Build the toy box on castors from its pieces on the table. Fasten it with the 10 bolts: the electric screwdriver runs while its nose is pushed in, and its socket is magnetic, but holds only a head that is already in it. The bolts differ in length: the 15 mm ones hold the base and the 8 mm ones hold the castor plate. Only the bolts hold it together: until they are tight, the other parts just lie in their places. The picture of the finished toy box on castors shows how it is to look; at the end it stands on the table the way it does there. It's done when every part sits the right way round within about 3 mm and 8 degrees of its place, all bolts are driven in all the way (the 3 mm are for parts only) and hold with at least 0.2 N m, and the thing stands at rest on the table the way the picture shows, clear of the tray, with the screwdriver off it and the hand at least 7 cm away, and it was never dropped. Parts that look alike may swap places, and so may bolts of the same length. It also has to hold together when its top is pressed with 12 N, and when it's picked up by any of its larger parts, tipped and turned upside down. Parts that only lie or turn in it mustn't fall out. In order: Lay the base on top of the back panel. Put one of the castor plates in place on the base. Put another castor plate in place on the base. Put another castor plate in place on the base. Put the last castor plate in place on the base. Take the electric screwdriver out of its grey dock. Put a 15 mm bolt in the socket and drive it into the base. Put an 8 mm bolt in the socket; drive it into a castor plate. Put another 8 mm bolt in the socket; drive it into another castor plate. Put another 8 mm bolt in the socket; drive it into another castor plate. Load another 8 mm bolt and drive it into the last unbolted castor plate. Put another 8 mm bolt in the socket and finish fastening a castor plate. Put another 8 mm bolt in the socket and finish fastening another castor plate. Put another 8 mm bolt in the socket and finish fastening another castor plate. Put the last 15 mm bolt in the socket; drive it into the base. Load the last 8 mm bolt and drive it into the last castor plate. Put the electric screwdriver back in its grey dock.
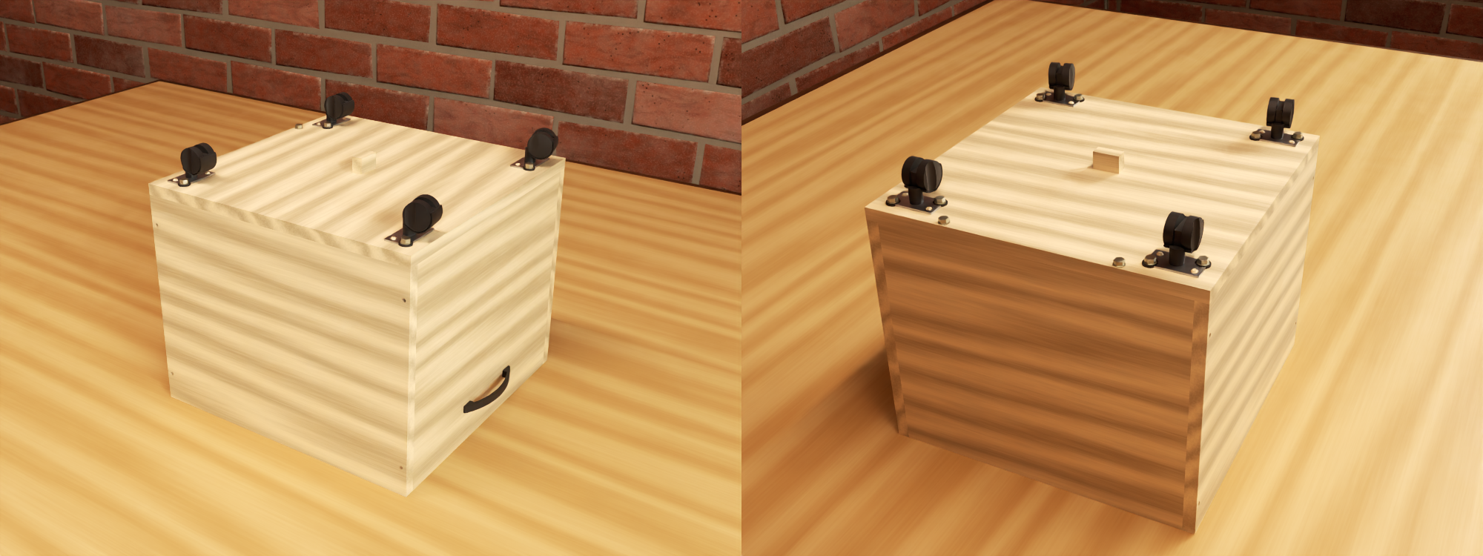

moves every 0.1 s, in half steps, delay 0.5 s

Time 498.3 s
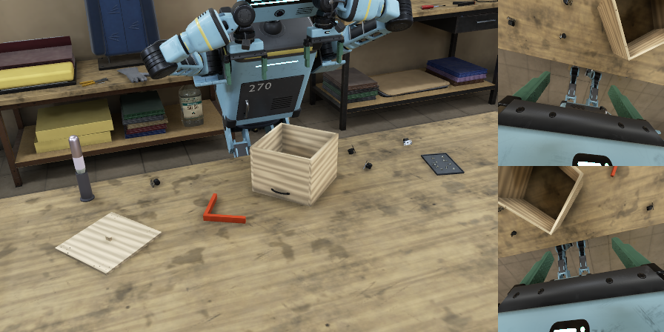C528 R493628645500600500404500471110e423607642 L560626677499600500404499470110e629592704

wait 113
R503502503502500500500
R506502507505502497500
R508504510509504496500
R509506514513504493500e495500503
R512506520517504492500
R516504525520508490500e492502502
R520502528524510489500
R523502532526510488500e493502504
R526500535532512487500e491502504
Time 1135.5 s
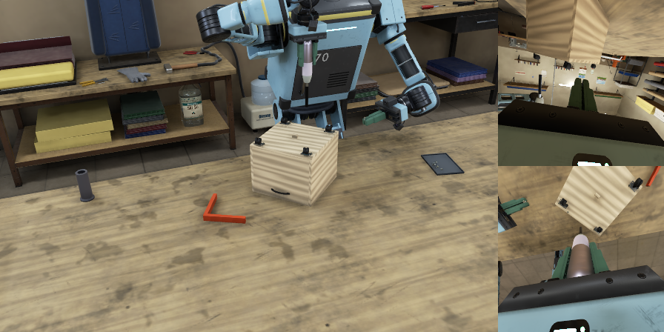C528 R548616641499600500405499469032e476581647 L588661627410518460541498409002e663672719

R586494472
R567498480
R546508486
R527504490
R515506495
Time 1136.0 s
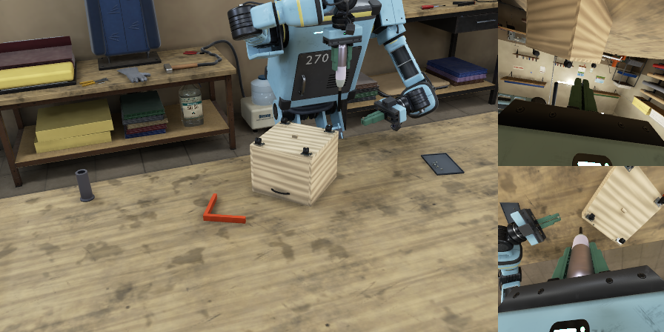C528 R573618632499600501405500469032e501579641 L587662627410517460541501409002e664674718

L500498500
R500502500
hold
hold
R500498502
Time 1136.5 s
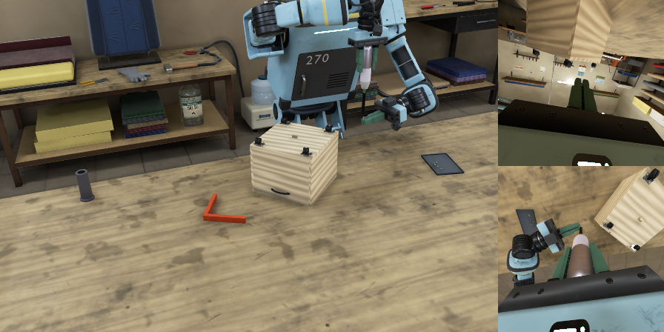C528 R587618628500600500405500469032e513579641 L587661627410516460541500409002e663673719

hold
hold
hold
hold
hold
hold
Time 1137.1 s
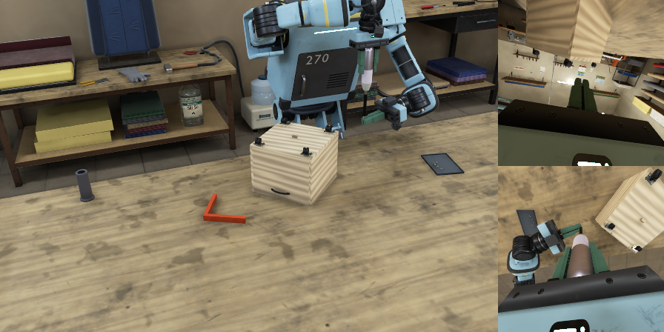C528 R588619628500600500405500469032e513579641 L587661627410517460541500409002e663673718

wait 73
R500500500
R500502500
R500504500
R500504500
R500504502
R500504502
R500504500
R500506500
R500510500
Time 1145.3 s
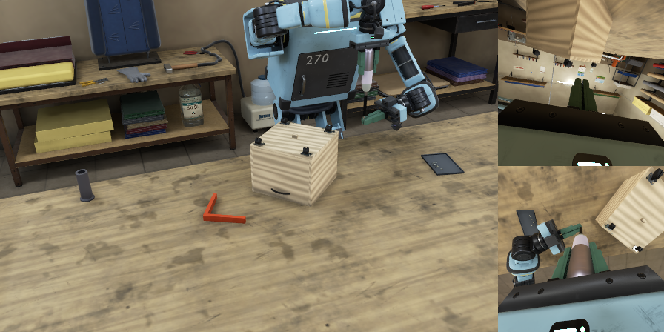C528 R588620628500600500405500469032e513579641 L587661627410517460541500409002e663673718

R500512500
R500512500
R500512502
R498514502
R498514502
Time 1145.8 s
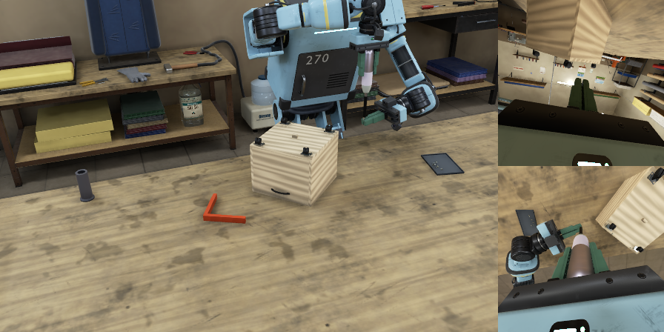C528 R588621628500600500405500469032e513580640 L587662627410517460541501409002e664673718

hold
R502504502
R502500502 L500496500498498502500
R502498502
R502496502
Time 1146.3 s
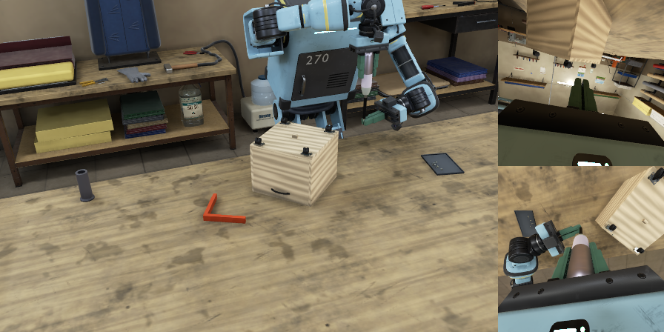C528 R588623628499600499405499469032e513581640 L587662627410517460541500409002e664673718

R502496502
hold
L498500500
hold
hold
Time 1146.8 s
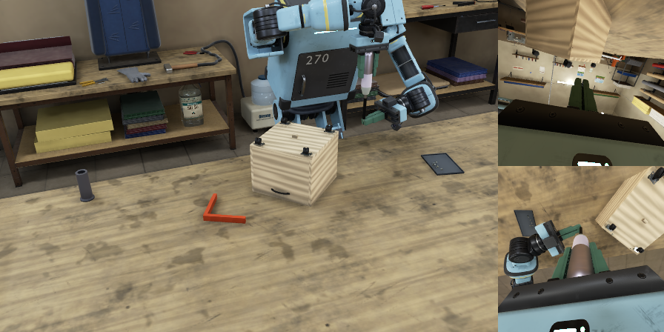C528 R588622628499600499405499469032e513580640 L587661627410516459541500409002e663673719

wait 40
L500500500500500500514
L500500500500500500510
hold
hold
R498496500 L502502502
R498486500 L516508507
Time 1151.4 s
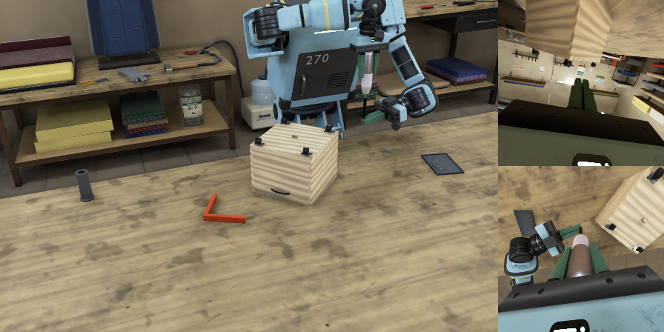C528 R588622628499600499405499469032e513580640 L587661627410516459541500409002e663673719

R495474497 L531514512497502497500
R480472484 L537518511477506480500
R460478468 L534522507453512463500
R437488454e451498500 L535526503438520448500
R421496447 L537528502430526441500e531476493
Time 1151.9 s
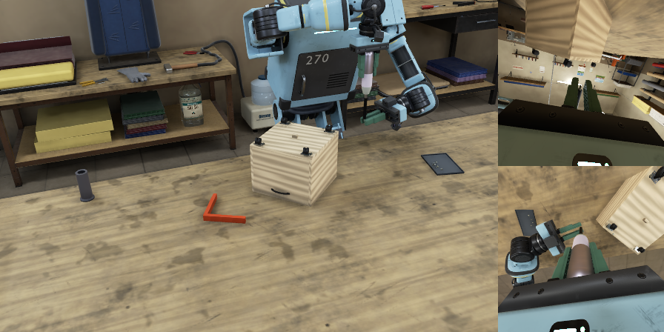C528 R588622628500600500405500469032e513580640 L588661627410516459541500409012e664673720

R417498446 L539528502428532440500
R417494446 L541524501428536442500
R417502444 L542532503432540441500
R416496442 L543528499434544440500
R416496442 L543528499435548442500
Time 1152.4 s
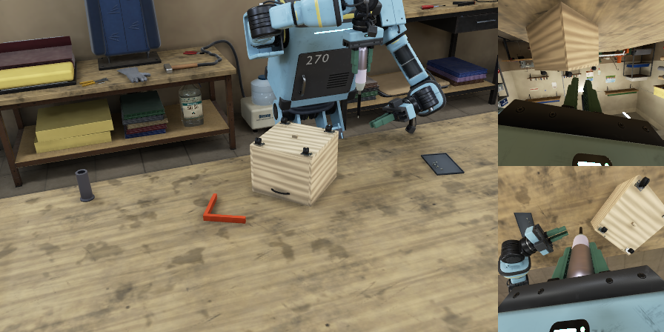C528 R578618620500600500405500469032e503580641 L598667629413529461524456413012e671670721

R414498443 L543530501437554444500
R416498442e465504509 L543528501439558445500
R422500443 L543526501442560447500e522470489
R435516453e478512505 L546526503446562448500
R454524465 L549516498446566448500e516460490
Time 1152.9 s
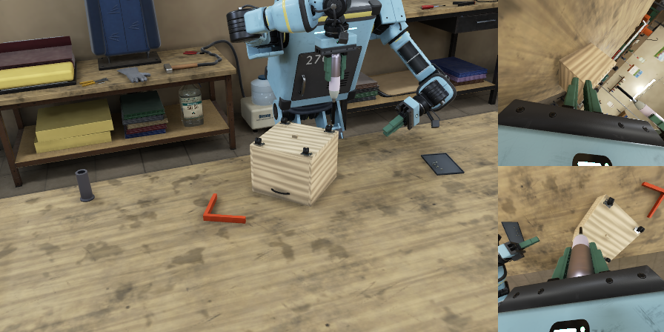C528 R555617605500600500405500469032e489583642 L609675630422552465462416462012e678663719

R474550485e485530497 L543540509454570448500
R497518497 L547512498451574451500e510458490
R499538504e495526495 L541542512463578453500
R502504502 L546516496460580455500e505462487
R497526503e497520497 L543544511468582456500
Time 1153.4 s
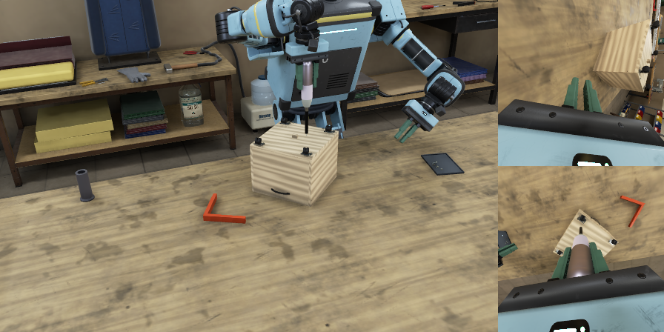C528 R534620591500600500405500469032e481586643 L621682630435571472425446537012e684657716

R502494500 L547514498467584458500e504462491
Re501516496 L542542516477586458500
R502492502 L544518503476588462500e501468487
R498514502 L542540514484590463500
L543518501482592465500
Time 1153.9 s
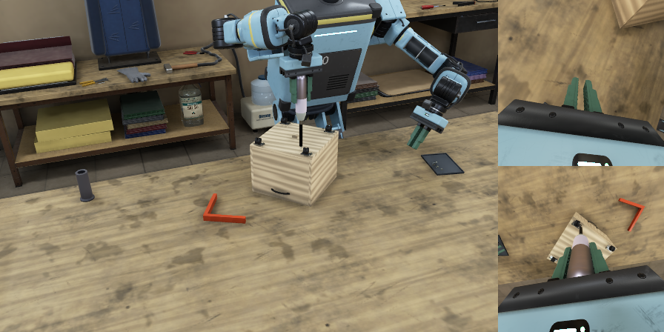C528 R532627590500600500405500469032e479587644 L633689630453586480463502593012e687649712

L544532507491592467500
L547524502493592469500
L546522503498592472500
L542522503500590473500
L531524504502570481500
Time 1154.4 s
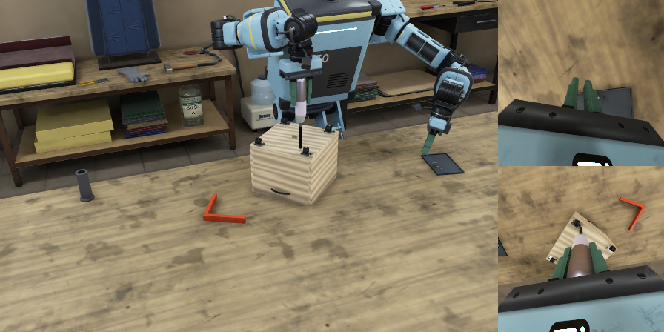C528 R533628590500600499405500469032e479588643 L645695632474596488548523585012e688643709

L521526502503548487500
L510526500503524493500
L504520499
L502512500
L500508500500500500500
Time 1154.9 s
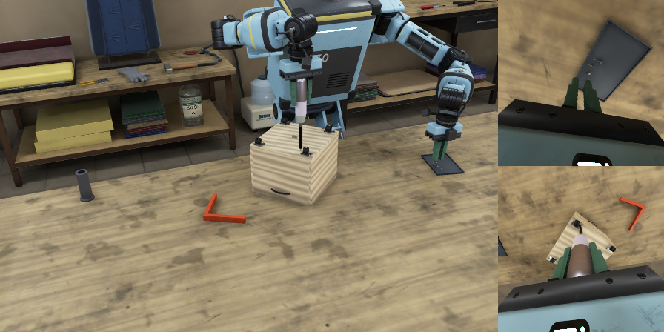C528 R533628590500600500405500469032e479588643 L657703633496600498598505518012e687639705

L500504502
L502502502
hold
hold
hold
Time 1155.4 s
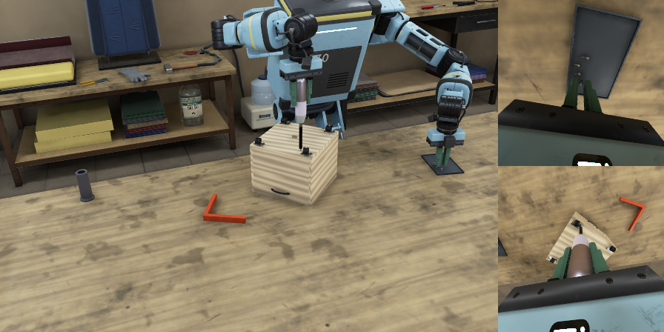C528 R533628590500600500405500469032e479588643 L659708633500600500600500503012e685640704

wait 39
R502498500
R503500497
R505500497
R503502497
R502502500
R500504500
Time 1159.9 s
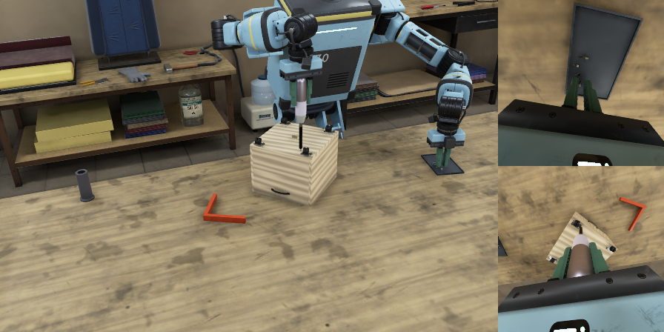C528 R533628590500600500405500469032e479588643 L659708633500600500600500503012e685641704

R500502502
R500502502
R500502500
R500502498
R500502498
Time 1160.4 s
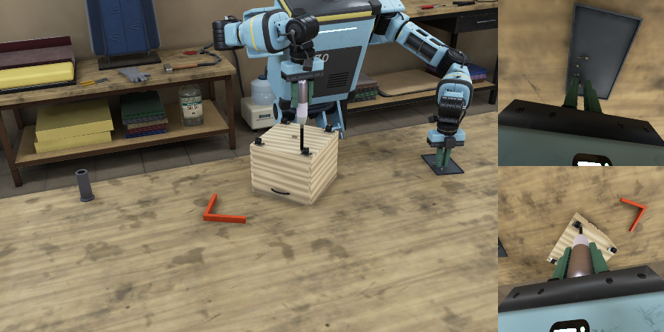C528 R533630589500600500405500469032e480589643 L659708633500600500600500503012e685641704

R499502496
hold
R499502496
R499498496
R501498496
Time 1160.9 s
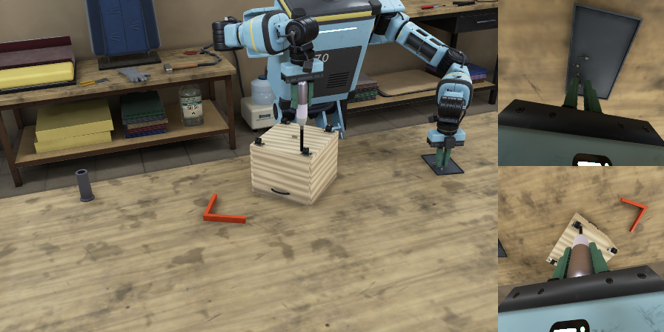C528 R533630589500600500405500469032e480589643 L659708633500600500600500503012e685640704

R504498499
R504498501
R505498503
R505496505
R503498505
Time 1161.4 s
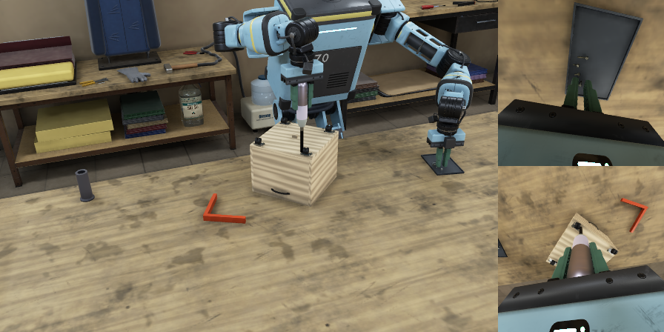C528 R533631588500600501405500469032e481590642 L659708633500600500600500503012e685641704

R501498504
R500498500
R499500496
R500502498
hold
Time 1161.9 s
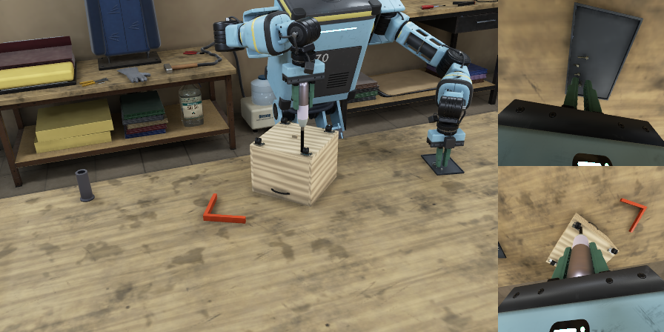C528 R534631589499600500405499469032e480589642 L659708633500600500600500503012e685641704

hold
hold
hold
hold
hold
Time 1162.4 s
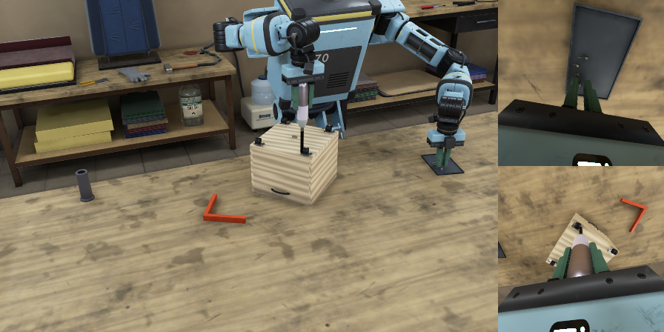C528 R534631589499600500405499469032e480590642 L659708633500600500600500503012e685641704

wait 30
R502500500 L501504494
R502504500 L501508487
R502508502 L500510490
R502512502 L499510496
R502512502 L500508500
R502512502 L500506500
L500506500
R500510500 L502504500
L502504498
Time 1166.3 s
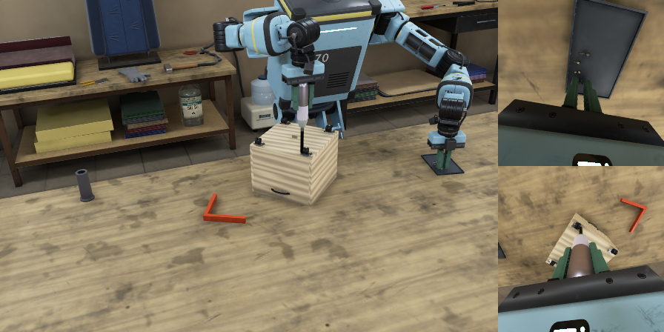C528 R534632589499600500405499469032e480590642 L659710631500600500600500503012e683641703

R500510500 L502504498
L500504498
L500504498500500500488
hold
hold
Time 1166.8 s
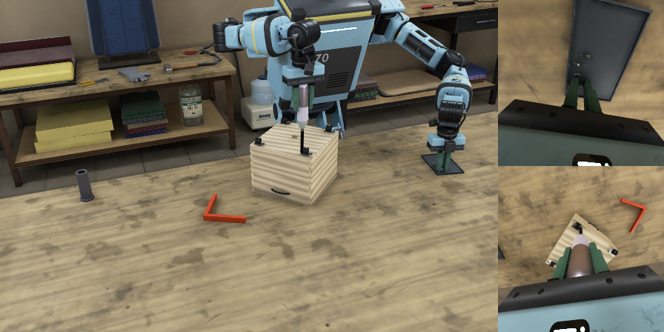C528 R534632589499600499405498469032e480590642 L660711631500600500600500503012e683642703

hold
hold
hold
hold
hold
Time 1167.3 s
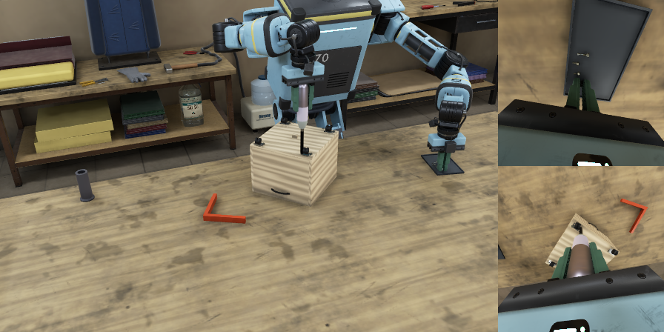C528 R534633589499600499405499469032e480590642 L660711631500600500600500503006e683642703

hold
R502508500
hold
L500502498
L501492494500498500500
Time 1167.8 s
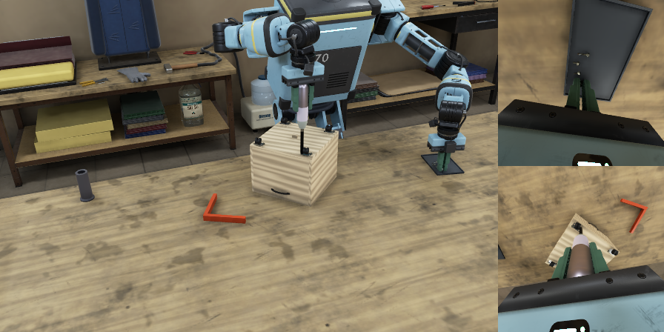C528 R534633589499600499405499469032e480590642 L660711631500600500600500503006e683642703

L502486491500496500500
L502494489500496500500
L502508491500496500500
L501512494
hold
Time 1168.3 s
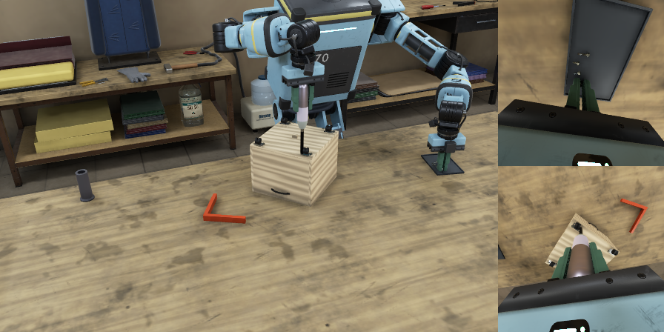C528 R534633589499600499405499469032e480591642 L660711631500600500600500503006e683642703

L500502498
L500502500500498500515
L500502500500498500506
L500502500500500500500
hold
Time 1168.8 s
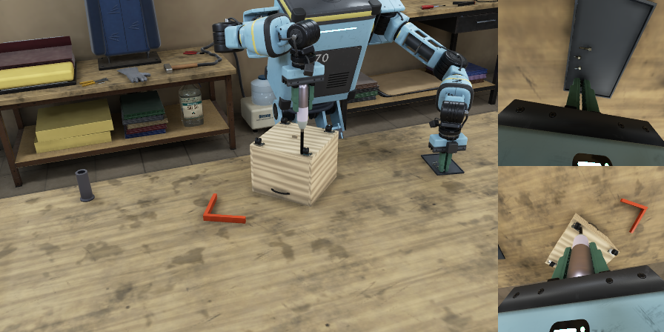C528 R534633589499600499405499469032e480590642 L660711629500600500600500506006e681642701

hold
hold
hold
hold
hold
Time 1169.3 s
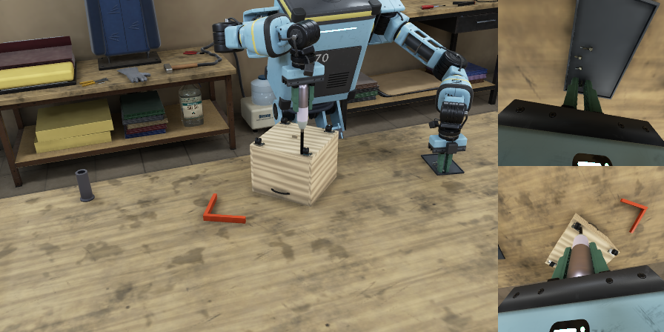C528 R534633589499600499405499469032e480590642 L660711629500600500600500507012e681642701

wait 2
L500500500
L499492504
L499484506500502500500
L500484508500504500500e514488507
L498492511500506500503
L500498508
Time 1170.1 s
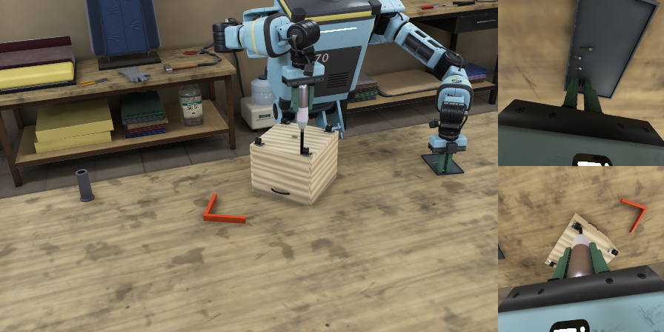C528 R534633589499600499405499469032e480591642 L660711629500600500600500507012e681642701

L501500506500502500495
hold
L500500502
hold
hold
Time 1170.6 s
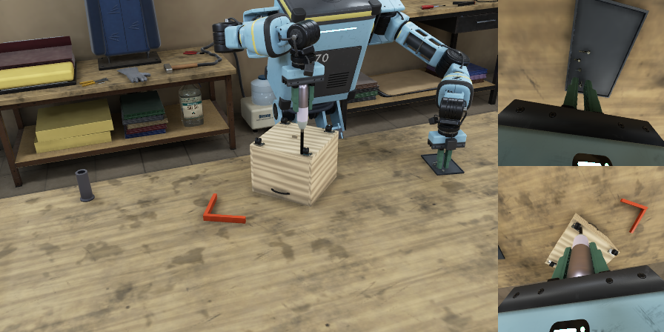C528 R534633589499600499405499469032e480591642 L659709631500600500600500504015e684640703

hold
hold
hold
hold
hold
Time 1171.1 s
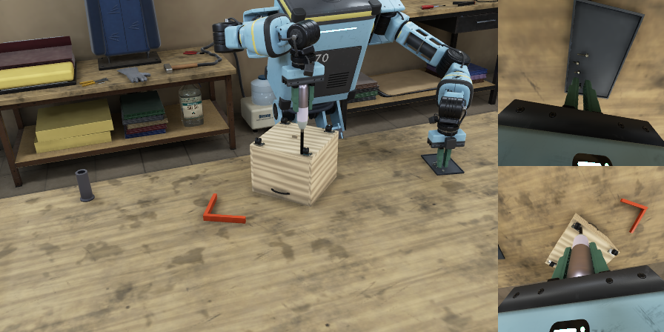C528 R534633589499600499405499469032e480591642 L660708632500600500600500503010e685640704

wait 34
L500502500
L502504500
L502506500
L502506498
L500506500
L500506500
L500508500
L500508498
L500506500
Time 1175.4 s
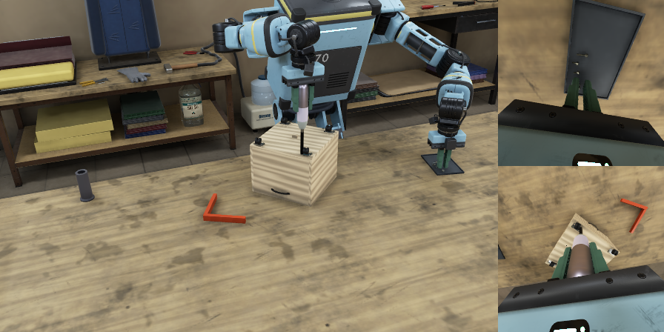C528 R534633589499600499405499469032e480591642 L660709632500600500600500503010e684640703

L500504500
L500504500
hold
hold
L500502500500500500497
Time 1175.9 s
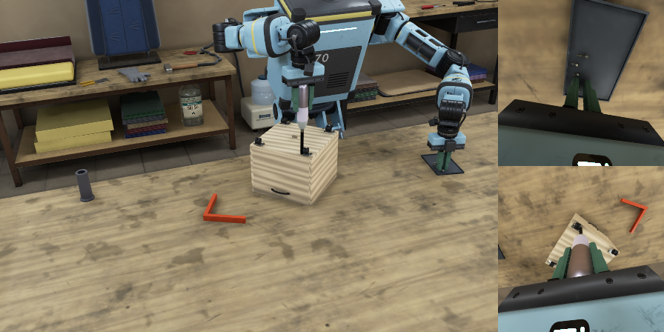C528 R534633589499600499405499469032e480591642 L660711632500600500600500503010e684641704

hold
L502502498
hold
L502502498500500500504
hold
L500502500
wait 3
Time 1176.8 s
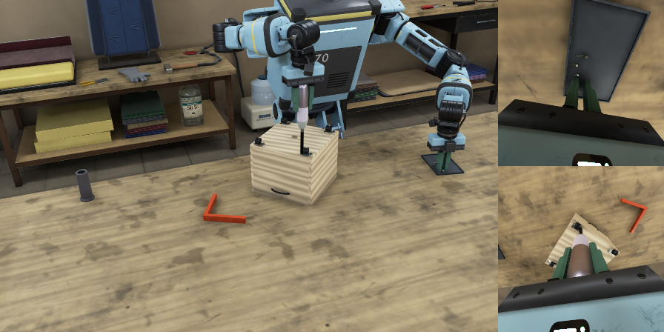C528 R534633589499600499405499469032e480591642 L660711632500600500600500503008e684641703

hold
L501502496
L501502494
L498502492
hold
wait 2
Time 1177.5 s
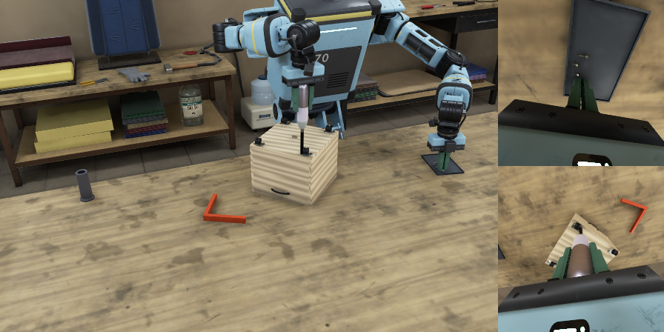C528 R534633589499600499405499469032e480591642 L660711631500600500600500503004e684641703

L500502498500500500495
hold
hold
hold
hold
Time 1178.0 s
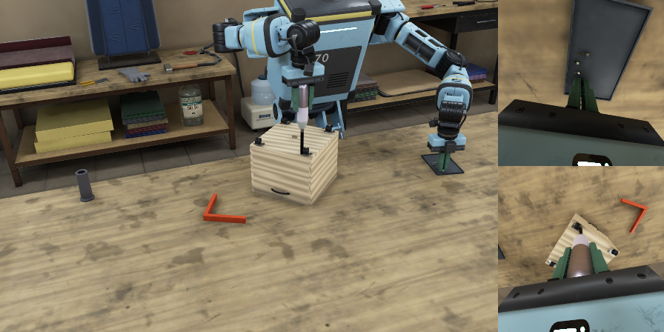C528 R534633589499600499405499469032e480591642 L660711631500600500600500503004e683641703

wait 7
R502506500 L500494500
R500504498 L498478500
R499502496502498498500 L489466498499484504500
R500502498502494498500 L479466498497456513500
R500502498500494498500 L467472499496430521500
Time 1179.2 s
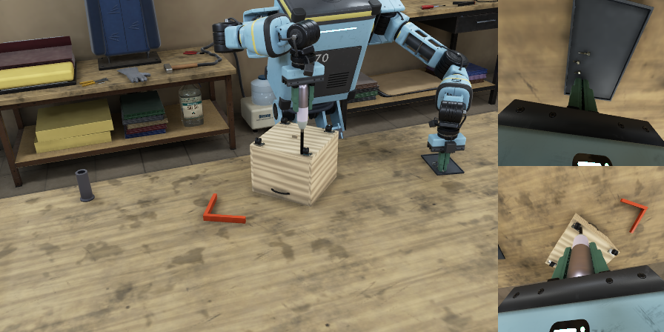C528 R534633589499600499405499469032e480591642 L660711630500600500600500503002e683641702

R500500500 L457476499499412525500
R500498500 L450476496502406528500e505512515
R502498500 L450474496507406531500
R502496500 L450472496511406534500
L451474498516406536500
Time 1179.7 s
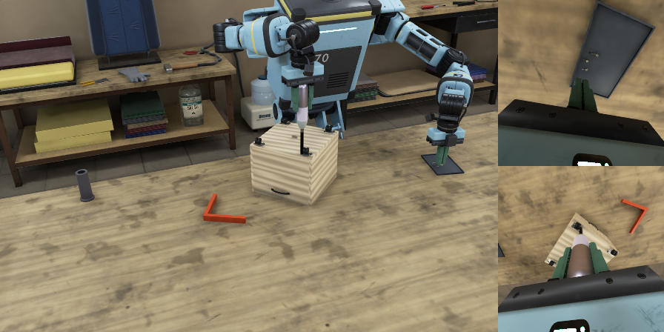C528 R534632588500600500406500466032e480591642 L655704630492600497594509533002e685641705

R502492500 L452472496518408537500
R502488502 L452474496522410538500
R502484502 L451474498527414541500
R502486500 L449474499531416542500e495520513
R500480500 L451472498536416544500
